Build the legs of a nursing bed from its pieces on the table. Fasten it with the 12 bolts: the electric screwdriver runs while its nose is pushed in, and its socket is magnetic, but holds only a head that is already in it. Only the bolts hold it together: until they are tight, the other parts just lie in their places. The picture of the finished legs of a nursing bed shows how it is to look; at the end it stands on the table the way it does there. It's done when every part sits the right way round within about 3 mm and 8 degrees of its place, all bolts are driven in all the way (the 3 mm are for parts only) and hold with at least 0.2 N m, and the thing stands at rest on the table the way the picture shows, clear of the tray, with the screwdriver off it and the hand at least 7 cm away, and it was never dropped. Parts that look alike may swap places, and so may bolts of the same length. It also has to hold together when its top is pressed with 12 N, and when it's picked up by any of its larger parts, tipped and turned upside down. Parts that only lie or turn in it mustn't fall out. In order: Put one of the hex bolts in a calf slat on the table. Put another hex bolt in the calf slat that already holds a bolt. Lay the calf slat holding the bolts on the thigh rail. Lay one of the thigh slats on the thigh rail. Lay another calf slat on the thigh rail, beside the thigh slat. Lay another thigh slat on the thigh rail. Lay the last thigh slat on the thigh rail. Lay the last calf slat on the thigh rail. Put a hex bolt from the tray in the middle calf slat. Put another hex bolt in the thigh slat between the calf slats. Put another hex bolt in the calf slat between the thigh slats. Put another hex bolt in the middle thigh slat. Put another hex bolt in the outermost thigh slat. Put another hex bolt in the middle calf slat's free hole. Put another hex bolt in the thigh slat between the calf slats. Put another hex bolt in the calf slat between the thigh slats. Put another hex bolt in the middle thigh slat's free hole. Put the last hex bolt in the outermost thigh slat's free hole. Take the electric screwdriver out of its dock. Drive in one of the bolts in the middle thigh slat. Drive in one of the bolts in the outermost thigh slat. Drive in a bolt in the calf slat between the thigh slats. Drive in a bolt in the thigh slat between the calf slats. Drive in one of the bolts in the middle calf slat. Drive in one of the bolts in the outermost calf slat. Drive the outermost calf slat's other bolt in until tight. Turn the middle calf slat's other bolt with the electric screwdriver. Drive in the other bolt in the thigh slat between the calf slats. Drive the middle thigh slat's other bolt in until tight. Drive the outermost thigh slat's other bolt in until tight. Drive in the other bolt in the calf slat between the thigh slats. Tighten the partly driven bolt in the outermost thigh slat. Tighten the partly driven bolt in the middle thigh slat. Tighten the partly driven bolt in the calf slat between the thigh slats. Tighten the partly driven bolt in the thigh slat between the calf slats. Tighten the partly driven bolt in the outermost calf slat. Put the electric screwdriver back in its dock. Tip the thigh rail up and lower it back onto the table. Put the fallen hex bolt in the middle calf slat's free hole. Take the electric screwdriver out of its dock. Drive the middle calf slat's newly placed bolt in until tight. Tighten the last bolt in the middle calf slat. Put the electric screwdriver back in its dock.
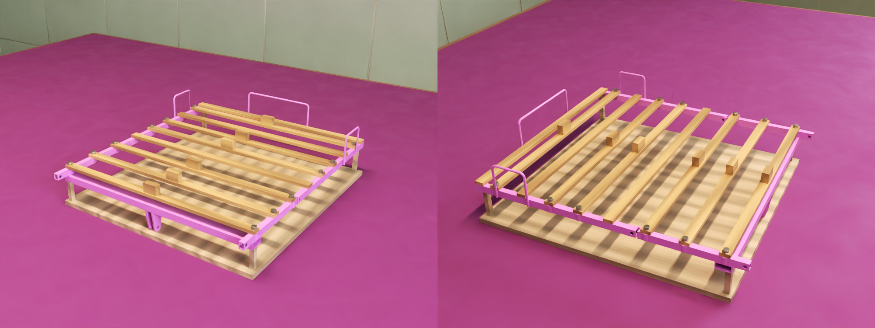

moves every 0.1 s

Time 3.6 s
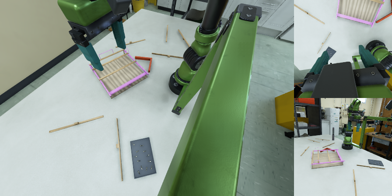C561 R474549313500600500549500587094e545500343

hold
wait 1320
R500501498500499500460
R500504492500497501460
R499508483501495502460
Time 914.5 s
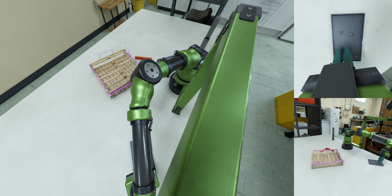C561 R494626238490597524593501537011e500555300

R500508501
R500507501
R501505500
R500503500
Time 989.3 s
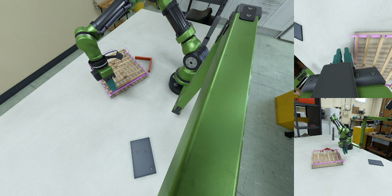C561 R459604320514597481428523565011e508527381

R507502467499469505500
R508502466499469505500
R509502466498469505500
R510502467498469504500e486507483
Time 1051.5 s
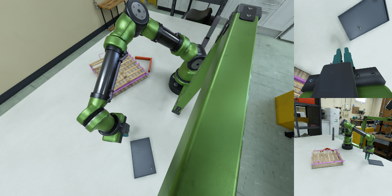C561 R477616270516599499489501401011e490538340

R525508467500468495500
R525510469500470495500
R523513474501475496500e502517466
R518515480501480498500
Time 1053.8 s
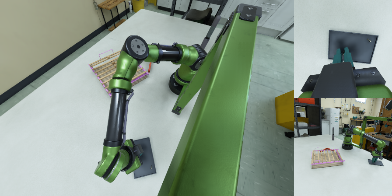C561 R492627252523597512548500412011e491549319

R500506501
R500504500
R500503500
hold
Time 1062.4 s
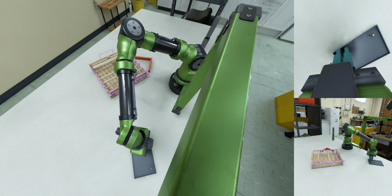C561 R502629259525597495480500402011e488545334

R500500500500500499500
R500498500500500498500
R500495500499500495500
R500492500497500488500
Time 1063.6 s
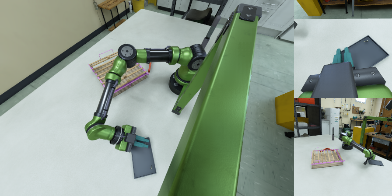C561 R501623259579559483480500402011e480570340

hold
hold
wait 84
R500501500
R500502500
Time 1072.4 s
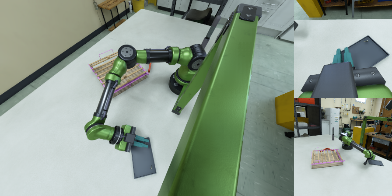C561 R501623259580557483480500402011e480570340

R500505500
R500508499
R500508499
R500506500
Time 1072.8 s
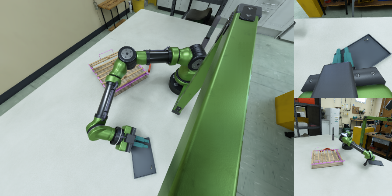C561 R501626259581557483480500402011e480572339

R500505500
R500504500
hold
R499501500
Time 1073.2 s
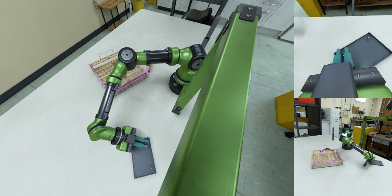C561 R501627259580557483480500402011e480573339

R499501500500500501497
R500501500
hold
hold
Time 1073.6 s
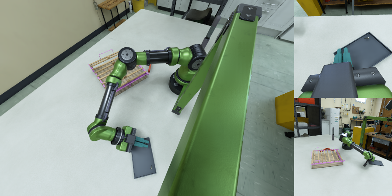C561 R501627259580558483480500402007e480573339

R500500500500500500497
hold
hold
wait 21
R500498500
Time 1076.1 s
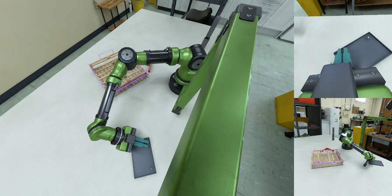C561 R501627259580558483480500402006e480573339

R500493501501501500500
R499487505504503500500
R495483512509507501500
R491482520515510501500
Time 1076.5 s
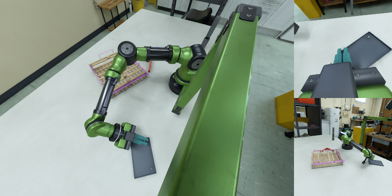C561 R500622262578560483473509404006e480568342

R488485527521514501500
R487488531525517501500
R486490533525518501500e506474520
R486491534524518501500
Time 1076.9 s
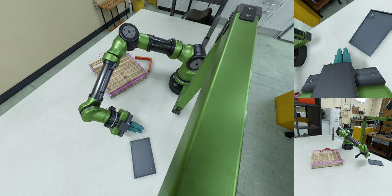C561 R494617276573567486450539423006e483556350

R486492534523518501500
R487493533522518500500
R487494534522519500500
R488494535522521501500
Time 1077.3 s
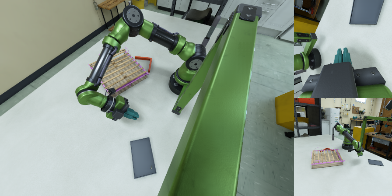C561 R488614290569572489432559456006e487546357

R490494536521521501500
R490495537521522500500
R491495537520522500500
R491495537520523500500e516482515
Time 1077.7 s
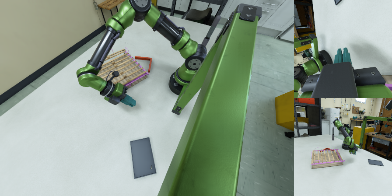C561 R484611306564576489424565499006e493536364

R492495538519523500500
R493496539519524499500
R494496538518524499500
R496496538518525500500
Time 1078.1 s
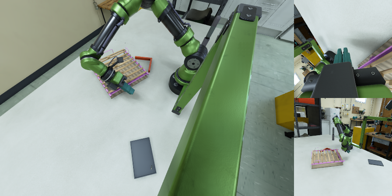C561 R481610322561579488432559543006e501529369

R498496538518525500500
R499497537517526499500
R500498537516526499500
R501498537515526500500
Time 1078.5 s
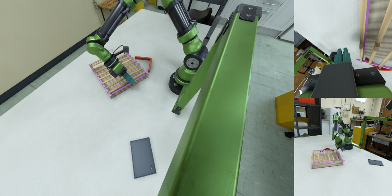C561 R481608338555582485456544578006e509521373

R502499536515526500500
R504499534514527499500
R505500533514527499500
R507500532513527500500
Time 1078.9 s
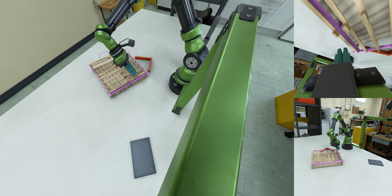C561 R483608353549585481492526596006e517516374

R508500530512526500500e518491504
R508501530511526499500
R509502530511528499500
R510503529511529500500
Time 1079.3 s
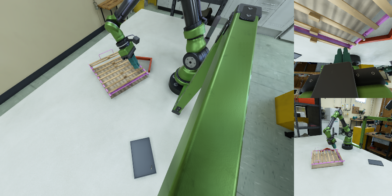C561 R487609365541588477532510594006e525512375

R511506528510528500500
R510509524508524500500
R507511516506517499500
R504512509503510499500
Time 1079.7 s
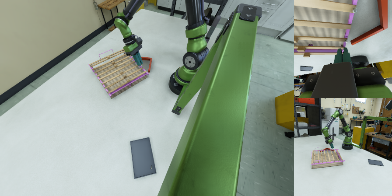C561 R490613374534591475560500580006e529510375

R501511503
R501507501
R500503500501500500500
hold
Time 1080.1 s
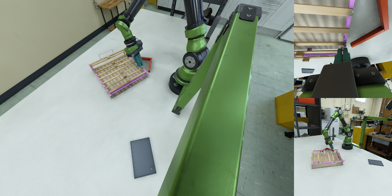C561 R490615375533591475561499579006e528511376

R500500500
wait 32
R501500500
R502501499
R502502498500500501500
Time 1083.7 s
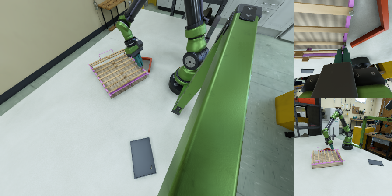C561 R491616374533591475561499579006e528511376

R503502497
R502502498
R501502499
R500502499
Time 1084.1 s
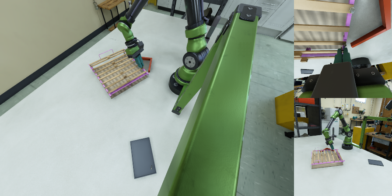C561 R492616374532591475561500579006e529511376

R500502499
R500502500
hold
hold
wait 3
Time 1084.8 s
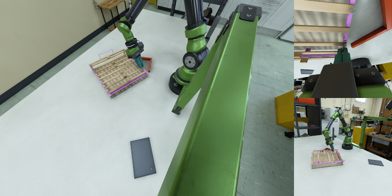C561 R492617374533591475561500579006e528511376

hold
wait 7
R500500501
R499500501500500500505
hold
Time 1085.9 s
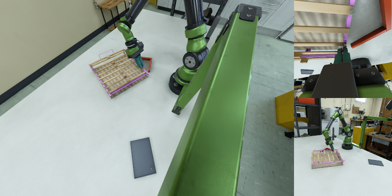C561 R491617374532591475561500579006e528511376

hold
hold
hold
hold
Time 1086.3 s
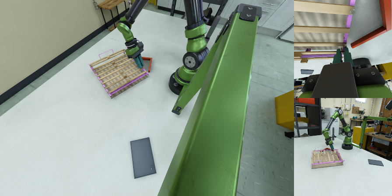C561 R491617374533591475561500579011e528511376

hold
hold
hold
hold
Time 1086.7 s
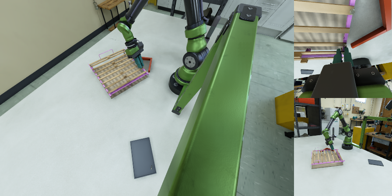C561 R491617374533591475561500579011e528511376

hold
hold
hold
hold
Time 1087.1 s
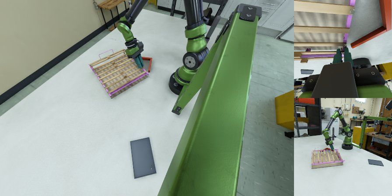C561 R491617374533591475561500579011e528511376

hold
hold
hold
hold
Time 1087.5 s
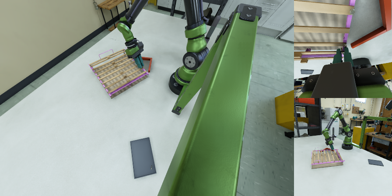C561 R491617374533591475561500579011e528511376

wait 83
R500499500
R499495499
R496489496500502501503
R489484488502505502500
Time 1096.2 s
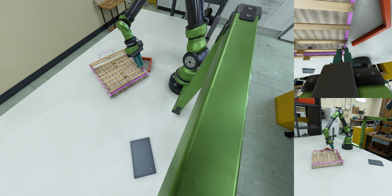C561 R491615373532591475562500578011e529510375

R482481479503507503500
R475480469504510504500
R470482461505513505497
R470486456505514505500
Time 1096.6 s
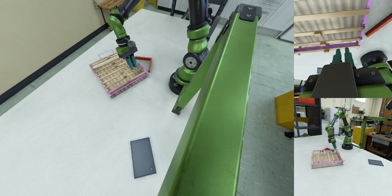C561 R479606358522595477574499567014e530507367

R472489455505514505500
R475491453506514505500
R479493451506514505500
R484497451506513504500
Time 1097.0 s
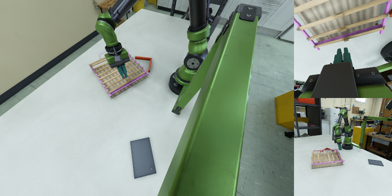C561 R469603338511598483586499551008e529506359

R487499452506512504500
R491501450506512503500
R495502449506513503500
R498503447506513503500
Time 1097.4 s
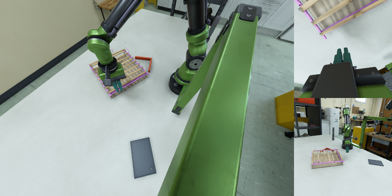C561 R466603317504600491594499535008e525506351

R501503447506512503500
R504503450505512502500
R507502452505512502500e489507479
R510503452506512501500
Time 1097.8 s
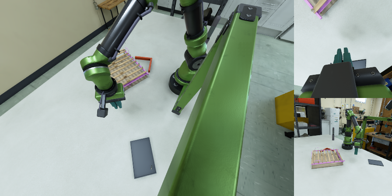C561 R468604295500600500598500518008e521509341

R513504451506511501500
R516506451506511501500
R519507452506511501500
R522507455505511500500e491515470
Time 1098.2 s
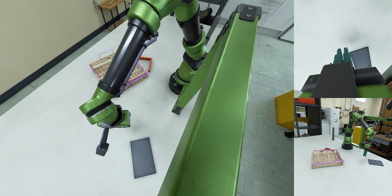C561 R476607275499600509600500502008e517514328

R524508457505510500500e487518475
R526510457505510500500e484523475
R529512456505510500500e484527472
R532513458505510500500e486530471
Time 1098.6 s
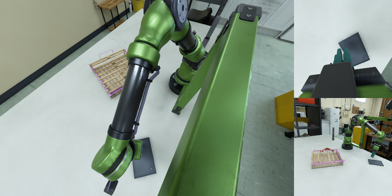C561 R487611256501599517599501487008e511523316

R535515460505510499500e488532470
R536517463505510499500e486539472
R535518467505509499500e481548476
R528519475503507499500e480551482
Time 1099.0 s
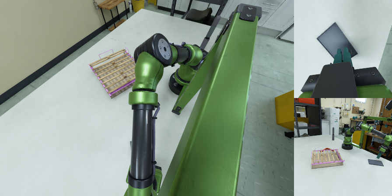C561 R502618241506597524596501473008e505540304

R520519482502505499500e483548487
R510516490e489534493
R504512496500501500500
hold
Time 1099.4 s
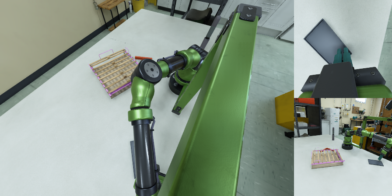C561 R506624238507597525595501470008e500555300

R500502500
hold
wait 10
R500502500
R500505500500499500500
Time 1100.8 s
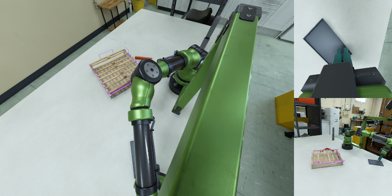C561 R506625238507597525595501470008e500555300

R501508500500498500500
R501509501500498499500
R500507501
R499504501500499500500e498506501
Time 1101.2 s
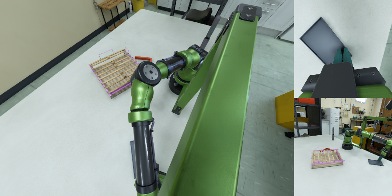C561 R506628238507597525596500472008e499556300

R499502500
R499502501
hold
R499502500
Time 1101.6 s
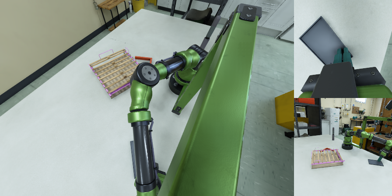C561 R506629238507597525596500473008e499558300

hold
R500501500
R501500500500500500497
hold
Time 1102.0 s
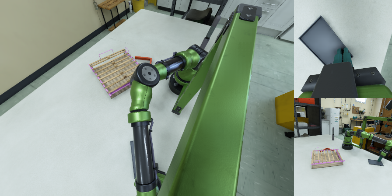C561 R506629238507597525596500472008e499558300

R500500500
hold
hold
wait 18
R500497500500499500500
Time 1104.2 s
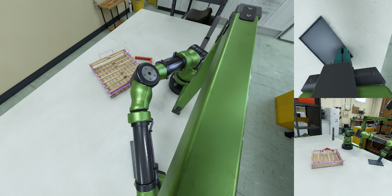C561 R506629238507597525596500472006e499558300

R500494500500498500500
R500491501500492500500
R498490503500483500500
R496491505500476500500
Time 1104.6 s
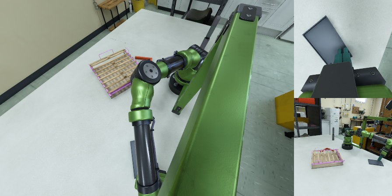C561 R506626239504597525599500485006e500555300

R495494506500471500500
R495497506500469500500e500491505
R495498505500468500500
R495498505500468500500
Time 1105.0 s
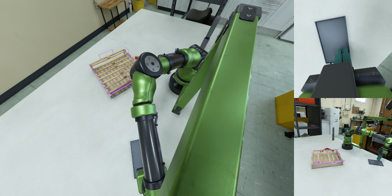C561 R503624241492597524596500529006e500550302

R496498505500468500500
R496499505500469500500e496493510
R496499504500470500500
R496499504500470500500
